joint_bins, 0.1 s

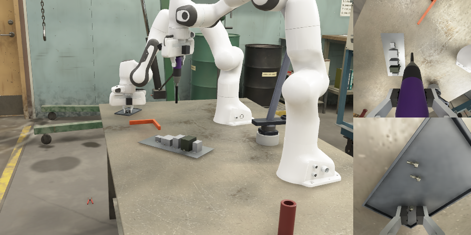R joints -36 35 9 124 -9 22 -114, 560 -599 776, 2 3 -100, -100 -7 -2, 12. L joints 49 10 10 104 -2 66 11, 383 -156 1103, 1 0 -100, -75 -66 0, 37. Camera 793 1525 1346, -23 -93 -27, -97 23 1

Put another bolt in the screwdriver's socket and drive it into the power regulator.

129 128 128 129 128 127 129 40 128 128 128 128 128 128 128 0
